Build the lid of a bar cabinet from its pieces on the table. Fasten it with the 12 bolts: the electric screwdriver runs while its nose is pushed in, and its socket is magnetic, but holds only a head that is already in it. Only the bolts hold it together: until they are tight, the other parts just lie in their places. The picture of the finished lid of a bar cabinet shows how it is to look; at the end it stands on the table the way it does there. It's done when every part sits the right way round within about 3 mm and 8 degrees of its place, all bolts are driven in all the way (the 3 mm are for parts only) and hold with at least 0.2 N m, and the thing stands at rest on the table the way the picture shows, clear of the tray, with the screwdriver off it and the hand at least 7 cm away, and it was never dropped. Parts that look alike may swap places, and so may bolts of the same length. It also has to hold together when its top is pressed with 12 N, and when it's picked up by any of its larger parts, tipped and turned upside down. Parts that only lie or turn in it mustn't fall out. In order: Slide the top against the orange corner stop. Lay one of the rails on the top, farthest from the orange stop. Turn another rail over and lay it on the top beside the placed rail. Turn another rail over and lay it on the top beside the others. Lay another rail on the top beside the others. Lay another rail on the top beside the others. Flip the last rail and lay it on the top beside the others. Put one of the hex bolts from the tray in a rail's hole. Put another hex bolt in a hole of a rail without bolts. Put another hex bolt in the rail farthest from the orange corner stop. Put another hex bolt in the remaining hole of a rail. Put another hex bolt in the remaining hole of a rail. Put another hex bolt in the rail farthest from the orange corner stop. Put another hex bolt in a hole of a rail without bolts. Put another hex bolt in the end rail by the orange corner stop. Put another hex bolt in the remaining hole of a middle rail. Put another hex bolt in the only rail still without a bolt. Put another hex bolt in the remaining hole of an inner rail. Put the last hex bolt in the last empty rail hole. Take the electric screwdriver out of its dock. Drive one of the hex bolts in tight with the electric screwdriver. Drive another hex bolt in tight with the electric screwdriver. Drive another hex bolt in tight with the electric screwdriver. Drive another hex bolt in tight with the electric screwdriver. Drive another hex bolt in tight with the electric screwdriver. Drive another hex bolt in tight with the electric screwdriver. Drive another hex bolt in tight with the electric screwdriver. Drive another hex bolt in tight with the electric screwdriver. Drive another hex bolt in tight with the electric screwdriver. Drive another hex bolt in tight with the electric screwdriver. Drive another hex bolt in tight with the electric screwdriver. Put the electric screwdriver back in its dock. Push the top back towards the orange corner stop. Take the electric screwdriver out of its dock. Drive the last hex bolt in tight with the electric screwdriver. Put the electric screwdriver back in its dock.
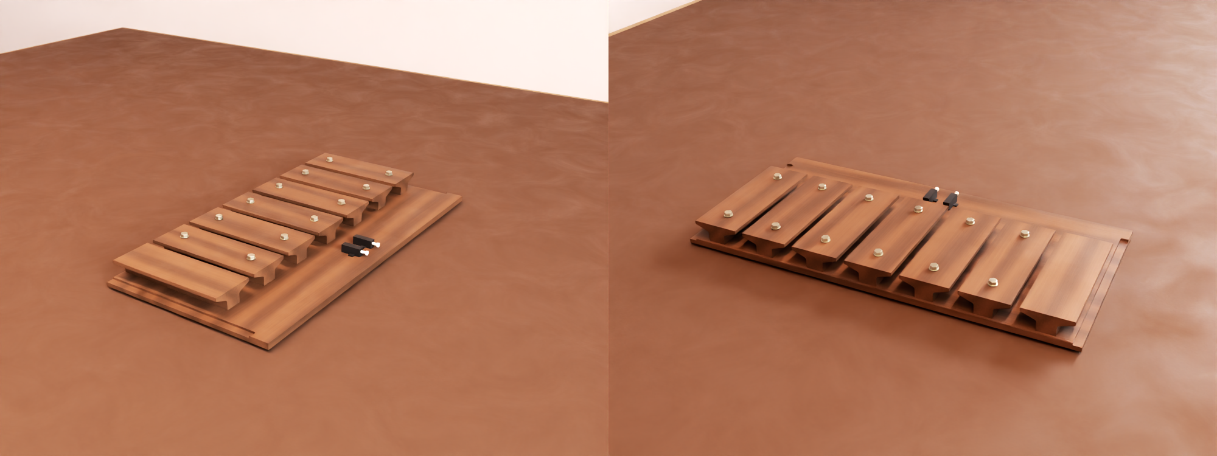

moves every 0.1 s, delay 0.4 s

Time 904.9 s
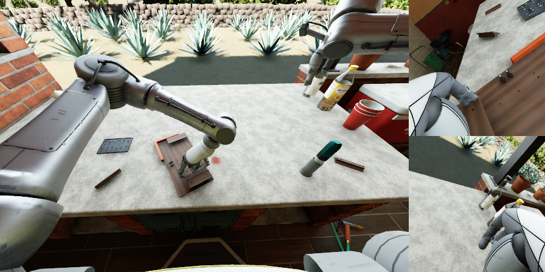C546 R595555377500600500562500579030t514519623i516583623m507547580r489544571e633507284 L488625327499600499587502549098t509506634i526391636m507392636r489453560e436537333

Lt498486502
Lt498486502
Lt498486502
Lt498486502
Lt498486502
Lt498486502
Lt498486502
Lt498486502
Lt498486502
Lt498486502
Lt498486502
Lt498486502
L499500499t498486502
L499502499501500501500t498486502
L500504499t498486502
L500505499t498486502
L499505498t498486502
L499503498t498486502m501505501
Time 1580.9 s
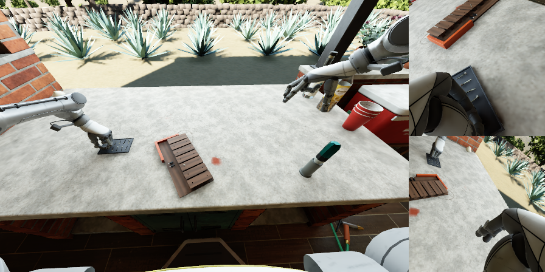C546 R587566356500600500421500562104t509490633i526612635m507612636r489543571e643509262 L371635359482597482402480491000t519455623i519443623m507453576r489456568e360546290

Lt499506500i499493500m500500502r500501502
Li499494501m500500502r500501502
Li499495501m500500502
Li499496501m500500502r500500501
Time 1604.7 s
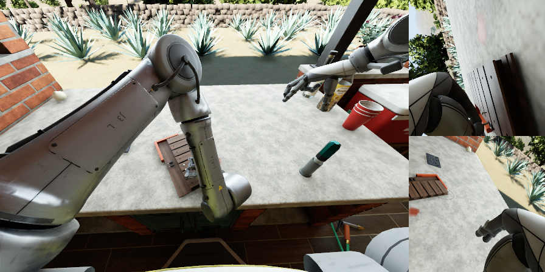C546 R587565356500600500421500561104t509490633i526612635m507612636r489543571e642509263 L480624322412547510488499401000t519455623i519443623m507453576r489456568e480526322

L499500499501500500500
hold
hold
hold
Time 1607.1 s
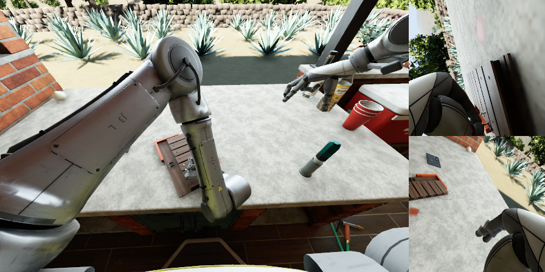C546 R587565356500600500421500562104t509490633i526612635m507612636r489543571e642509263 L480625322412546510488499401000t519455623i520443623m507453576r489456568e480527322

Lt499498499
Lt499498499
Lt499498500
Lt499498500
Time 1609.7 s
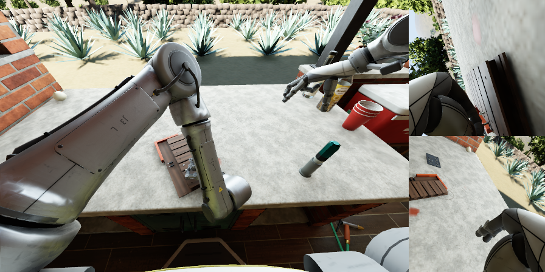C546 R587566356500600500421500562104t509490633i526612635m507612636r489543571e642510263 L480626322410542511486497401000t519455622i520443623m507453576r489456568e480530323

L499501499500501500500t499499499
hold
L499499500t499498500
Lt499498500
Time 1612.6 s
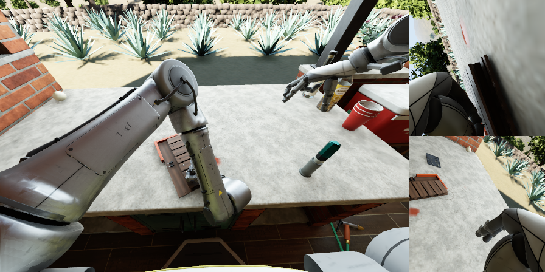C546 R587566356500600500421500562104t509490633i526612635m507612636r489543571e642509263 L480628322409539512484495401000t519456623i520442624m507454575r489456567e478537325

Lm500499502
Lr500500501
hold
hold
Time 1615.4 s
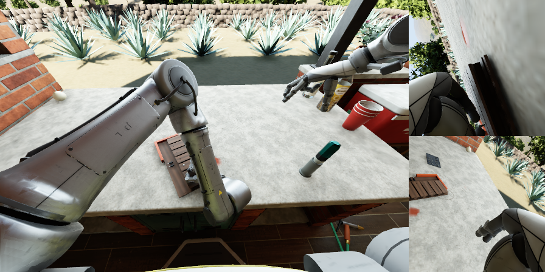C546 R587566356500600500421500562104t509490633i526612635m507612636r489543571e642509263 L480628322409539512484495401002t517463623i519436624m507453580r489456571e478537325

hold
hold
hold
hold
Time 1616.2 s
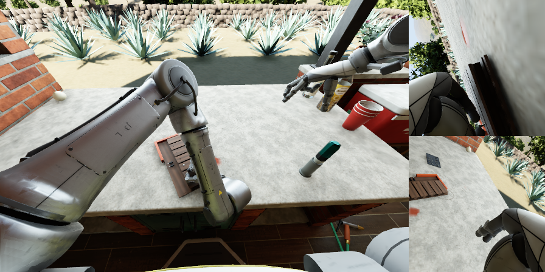C546 R587566356500600500421500562104t509490633i526612635m507612636r489543571e642509263 L480628322409539512484495401002t517463623i519436624m507453580r489456571e478537325

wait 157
L500498499
L501494498
L501488497499499500500
L499482496497499500500e501478497
L495481498493498500500t500499500i500501500e500468495
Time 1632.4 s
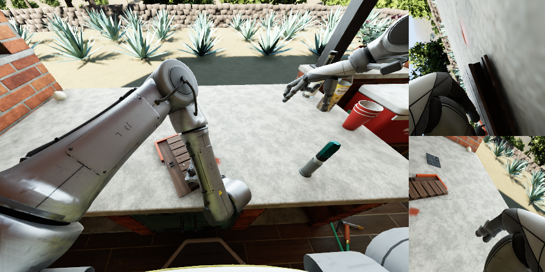C546 R587566356500600500421500562104t509490633i526612635m507612636r489543571e642509263 L480628322409539512484495401002t517463623i519436624m507453580r489456571e478537325

L490484502488497500500e491465497
L485489506484497500500e480470501
L482492509483496500500
L481495511482496500500i500501500
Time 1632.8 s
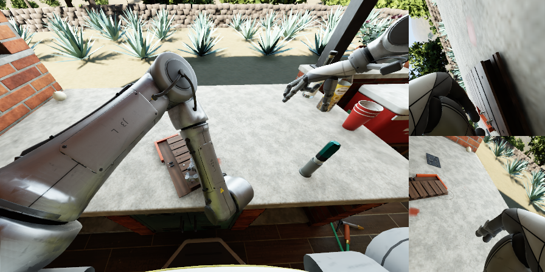C546 R587566356500600500421500562104t509490633i526612635m507612636r489543571e642509263 L480624321409539511485493401002t517463623i519436624m507453580r489456571e478532324

L479496511482496499500
L479496510482497499500
L479496509482497498500
L479497509482498497500t500499500i500501500
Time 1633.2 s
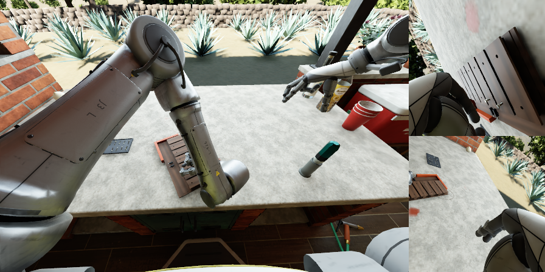C546 R587566356500600500421500561104t509490633i526612635m507612636r489543571e642509263 L475619323408539498490471405001t518462623i519436624m507453580r489456571e470520325

L479498510482498497500
L479498511482498496500
L479497511482499495500
L478496510483500494500
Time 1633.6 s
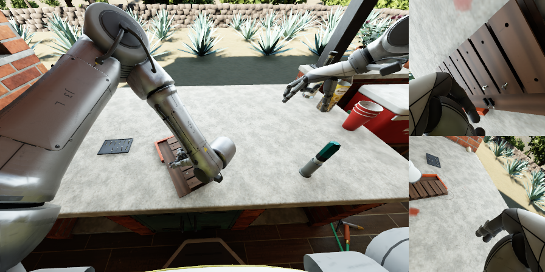C546 R587566356500600500421500562104t509490633i526612635m507612636r489543571e642509263 L466618327409538483493446416001t518462623i519437624m507453580r489456571e452516328

L478497509483500493500
L479498509484500492500
L479498510484500491500
L478498510485501490500
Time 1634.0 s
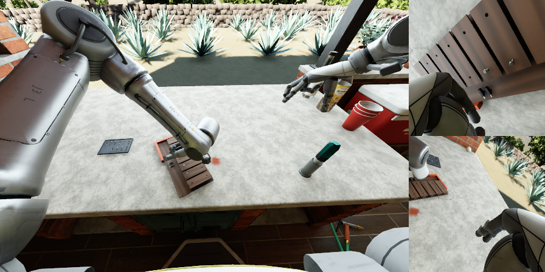C546 R587566356500600500421500561104t509490633i526612635m507612636r489543571e642509262 L458617331412537470491425434000t518461623i519437624m507453580r489456571e435516328

L478498511486501489500
L477499511486501488500
L476499510487502487500
L476498510488503487500e474507491
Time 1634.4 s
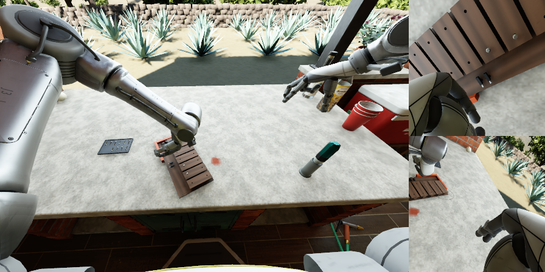C546 R587566356500600500421500561104t509490633i526612635m507612636r489543571e642509262 L449616335416538461481413455000t518461623i519437624m507453580r489456571e419518327

L476498510489502486500
L477498510490502485500
L475499510491503484500
L474499510492503483500
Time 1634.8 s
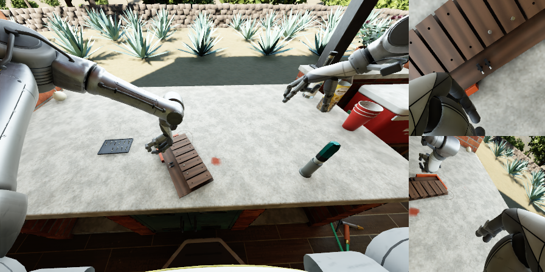C546 R587566356500600500421500561104t509490633i526612635m507612636r489543571e642509262 L440615340423544454464410475000t518461623i519437624m507453580r489456571e405521323

L474500510494502483500
L474500510496502483500
L474501510497503482500
L473501510499503482500e483511490
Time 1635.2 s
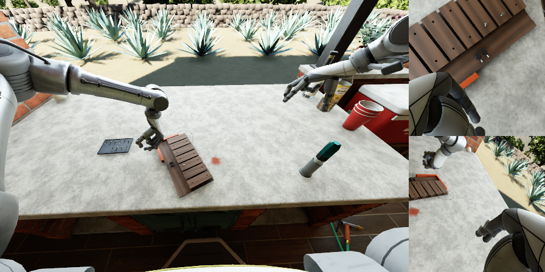C546 R587566356500600500421500562104t509490633i526612635m507612636r489543571e642509262 L430615344432553449443418490000t518461623i519437624m507453580r489456571e393524318

L473501510501502482500
L473501510503502483500
L472502509505502483500
L471503510507502483500
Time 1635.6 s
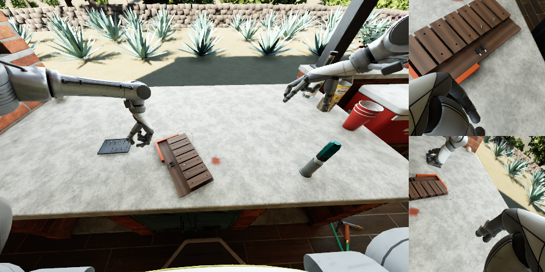C546 R587566356500600500421500561104t509490633i526612635m507612636r489543571e643509262 L419615349446566447423436498000t518461623i519437624m507453580r489456571e383530312

L471504510509502484500
L471504510511502485500
L471504509512502486500e487509487
L472504508512502487500
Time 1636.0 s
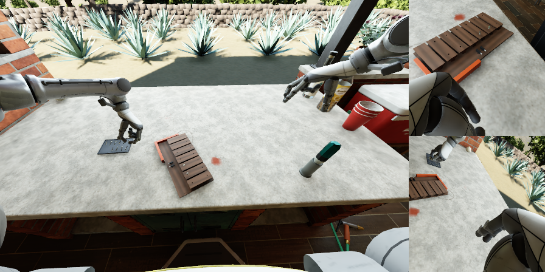C546 R587566356500600500421500561104t509490633i526612635m507612636r489543571e643509262 L408617354465580452409459499000t518461623i519437624m507453580r489456571e374534306

L474506508512501487500
L478511507511501489500
L483517504508500492500
L490519501505500496500
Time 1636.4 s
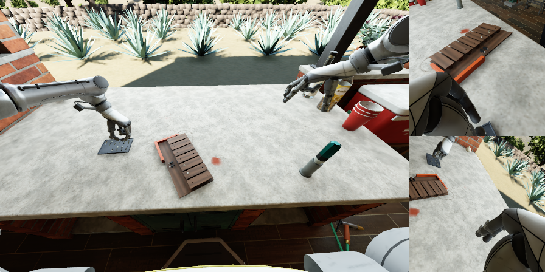C546 R587566356500600500421500561104t509490633i526612635m507612636r489543571e643509262 L396620359484593467402482498000t518461623i519437624m507453580r489456571e367539299

L496516500
L499510499501500500500
L500504499
hold
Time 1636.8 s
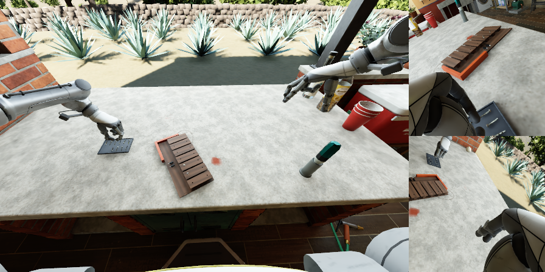C546 R587566356500600500421500562104t509490633i526612635m507612636r489543571e643509262 L388625363500598482400499497000t518461623i519437624m507453580r489456571e363545295

hold
hold
hold
hold
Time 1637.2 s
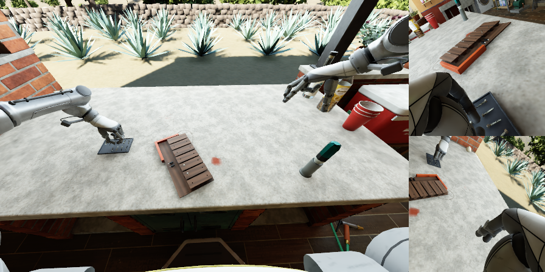C546 R587566356500600500421500562104t509490633i526612635m507612636r489543571e643509262 L386630363501599484400500497000t518461623i519437624m507453580r489456571e363549295

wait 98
L501500497
L502501494500499500500
L502504491e497498497
L501508489501498499500
L500508491
L500505495
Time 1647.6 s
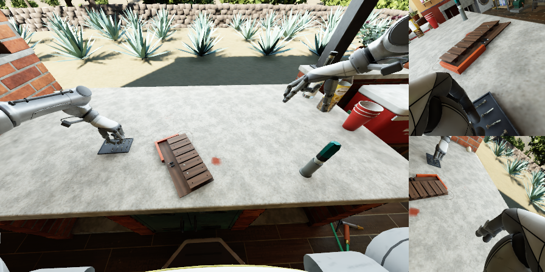C546 R587566356500600500421500562104t509490633i526612635m507612636r489543571e643509262 L386630363501599484400500497000t518461623i519437624m507453580r489456571e363548295

L501502499
L501501500
L501501499
Lt500499500i500501500
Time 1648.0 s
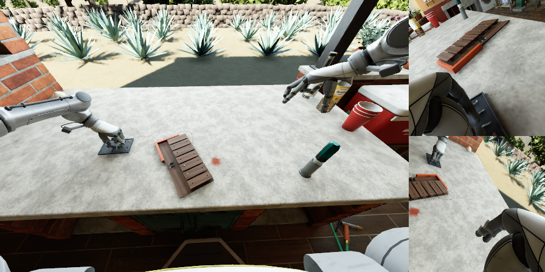C546 R587567356500600500421500561104t509490633i526612635m507612636r489543571e643509263 L387634360502599485400501495000t518461623i519437624m507453580r489456571e361549292

L500500499t501495500i501504500
Lt501495500i501505500
Lt501495500i501505500
Lt500499499i500501499
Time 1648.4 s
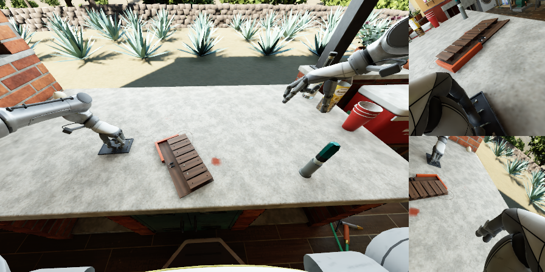C546 R587567356500600500421500561104t509490633i526612635m507612636r489543571e643509262 L387635360502599485400501495000t518461623i519437624m507453580r489456571e361550292

Lt500496498i500504498m500500498r500500498
Lm500500496r500500497
Lr500500497
Lt500496499m500500497r500500497
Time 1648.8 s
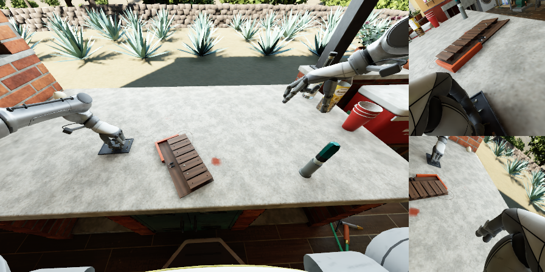C546 R587567356500600500421500562104t509490633i526612635m507612636r489543571e643509262 L387635360502599485400501495000t519456623i520442624m507453580r489456571e361550292

Li500502499m500500497r500500497
Lm500500497r500499497
hold
hold
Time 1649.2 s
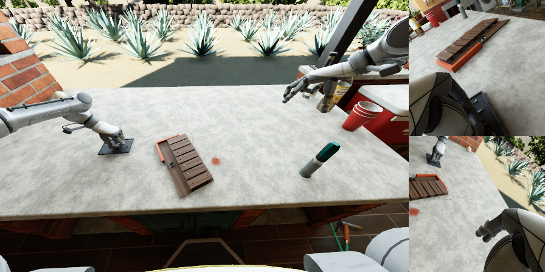C546 R587567356500600500421500562104t509490633i526612635m507612636r489543571e643509263 L387635360502599485400501495000t519455622i520443623m507453576r489456568e361550292

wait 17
Lt500497498
hold
Lt500496499
Lt500496499
Lt500496499
Lt500497498
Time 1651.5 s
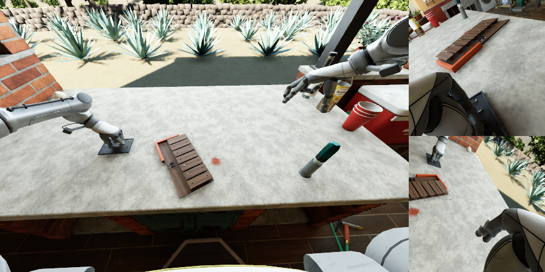C546 R587567356500600500421500562104t509490633i526612635m507612636r489543571e643509263 L387635360502599485400501495000t519455622i520443623m507453573r489455565e361550292

Lt500497498
Lt500496498
Lt500496499i500502500
Lt500496499
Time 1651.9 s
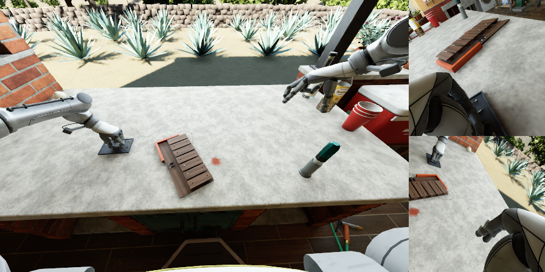C546 R587567356500600500421500562104t509490633i526612635m507612636r489543571e643509263 L387635360502599485400501495000t519455622i520443623m507453573r489455565e361550292

Lt500496499
Lt500496498
Lt500496498
Lt500496498
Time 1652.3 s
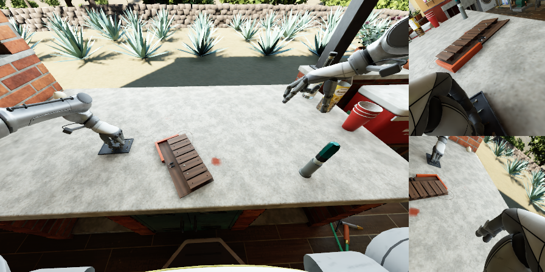C546 R587567356500600500421500562104t509490633i526612635m507612636r489543571e643509263 L387635360502599485400501495000t519455622i520443623m507453573r489455565e361550292

Lt500496498
Lt500496498
Lt500496498
Lt500496498
Lt500496498
Lt500496498
Lt500496498
Lt500496498
Lt500496498
Lt500496498
Lt500496498
Lt499496498
Lt499496498
Lt499496498
Lt499496498
Lt499496498
Lt499496498
Lt499496498i500501499
Lt499496498
Lt499496498
Lt499496499
Lt499496499
Lt499496499
Lt499497498
Lt499497498
Lt499497498
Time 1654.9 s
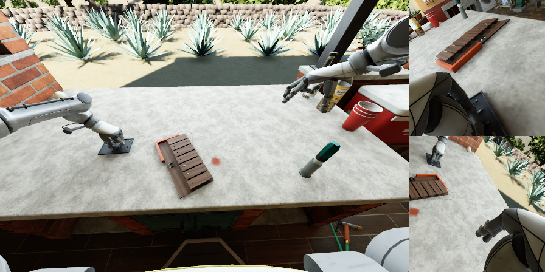C546 R587567356500600500421500562104t509490633i526612635m507612636r489543571e643509263 L387635360502599485400501495000t519455622i520443623m507453573r489455565e361550292

Lt499497499
Lt499497499
Lt499497499
Lt499497499
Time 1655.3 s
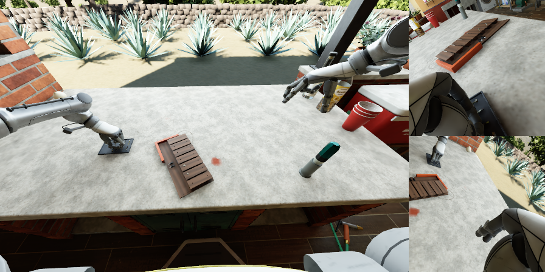C546 R587567356500600500421500562104t509490633i526612635m507612636r489543571e643509263 L387635360502599485400501495000t519455622i519443623m507453573r489455565e361550292

Lt499497499
Lt499497499
Lt499497498
Lt499497498
Lt499497498
Lt499496499
Lt499496499
Lt499496499
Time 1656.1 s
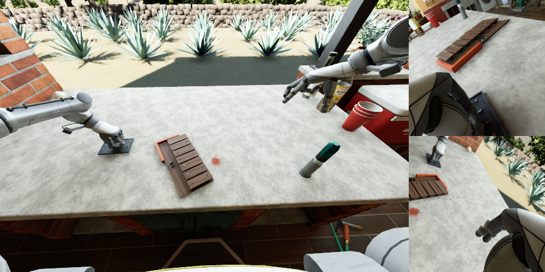C546 R587567356500600500421500562104t509490633i526612635m507612636r489543571e643509263 L387635360502599485400501495000t519455622i519443623m507453573r489455565e361550292

Lt499497498
Lt499497498
Lt499497498
Lt499497499
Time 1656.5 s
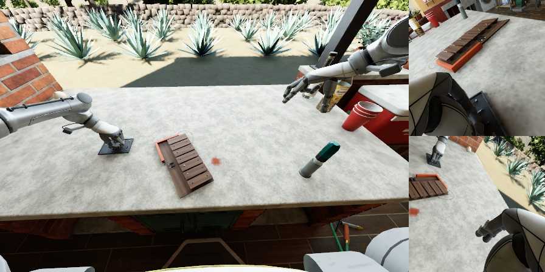C546 R587567356500600500421500562104t509490633i526612635m507612636r489543571e643509263 L387635360502599485400501495000t519455622i520443623m507453573r489455565e361550292

Lt499496499
Lt499496499
Lt499497499
Lt499497498
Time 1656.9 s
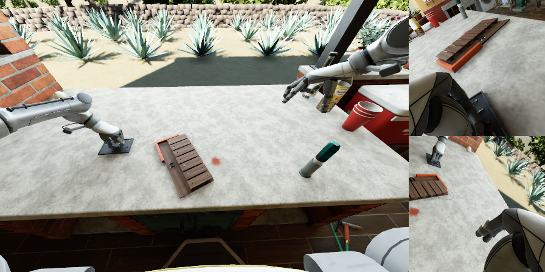C546 R587567356500600500421500562104t509490633i526612635m507612636r489543571e643509262 L387635360502599485400501495000t519455622i520443623m507453573r489455565e361550292

Lt499497498
Lt499497498
Lt499497499
Lt499497499
Lt499497499
